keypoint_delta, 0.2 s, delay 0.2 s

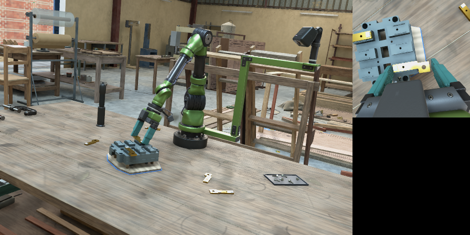R -108 451 1445, -36 90 -23, -53 0 85, 94. Camera 532, 2 23 97, 99 -10 0

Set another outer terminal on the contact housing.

R481472496503503507505502497
